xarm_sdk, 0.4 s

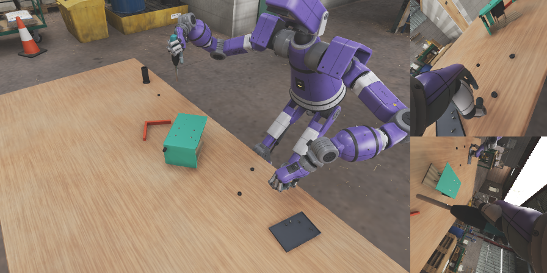R 567 -362 355, 94 -6 -34, 6 100 0, 0, tips 65 96 78, 21 36 85, 5 31 77, -12 23 56. L 494 312 37, 5 4 -100, -86 51 -2, 13, tips 17 -27 106, 18 -66 108, 7 -44 74, -10 -40 66. Base. Camera 1108 654 845, -46 -61 -65, -80 60 0
right.set_servo_cartesian([567.1, -361.8, 355.0, -179.7, 70.0, 176.7])
right.set_gripper_position(0)
right.move_thumb(64.8, 96.2, 78.1)
right.move_index(20.5, 35.6, 84.8)
right.move_middle(4.6, 31.1, 77.1)
right.move_ring(-11.6, 22.7, 56.4)
left.set_servo_cartesian([494.0, 312.2, 37.5, -178.8, 3.1, -120.4])
left.set_gripper_position(112)
left.move_thumb(17.4, -27.2, 106.4)
left.move_index(17.7, -66.0, 108.1)
left.move_middle(6.6, -43.9, 74.1)
left.move_ring(-10.1, -40.0, 65.6)
base.move(0.0, 0.0, 0.0)

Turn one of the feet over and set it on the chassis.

right.set_servo_cartesian([566.4, -361.8, 355.8, -179.6, 69.7, 176.7])
right.move_thumb(64.2, 95.5, 79.6)
right.move_index(21.0, 35.3, 75.6)
right.move_middle(4.8, 32.7, 68.8)
right.move_ring(-11.3, 27.2, 50.8)
left.set_servo_cartesian([487.4, 302.8, 26.8, -178.6, 24.2, -120.3])
left.set_gripper_position(110)
left.move_thumb(17.3, -27.1, 106.4)
left.move_index(17.7, -66.1, 108.1)
left.move_middle(6.5, -44.2, 73.6)
left.move_ring(-10.1, -40.3, 65.1)
base.move(0.1, 0.2, 0.0)
